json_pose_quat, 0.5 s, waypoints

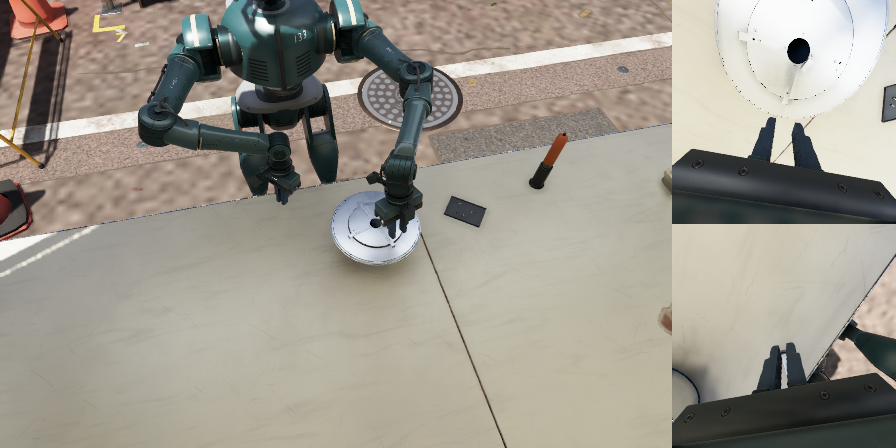R 393 -64 828, 6 -6 -100, -75 -66 -1, 9. L 645 207 940, 13 5 -99, -32 95 0, 24. Base. Camera 1240 -89 1914, -55 12 -83, 22 98 0
{"right": {"position": [0.393, -0.064, 0.828], "rotation": [0.014, 0.911, -0.410, 0.041], "gripper": 0.009}, "left": {"position": [0.645, 0.207, 0.940], "rotation": [0.069, -0.163, 0.984, 0.012], "gripper": 0.024}, "base": [0.000, 0.000, 0.000]}

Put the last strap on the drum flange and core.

{"right": {"position": [0.364, -0.064, 0.840], "rotation": [0.015, 0.911, -0.410, 0.040], "gripper": 0.006}}
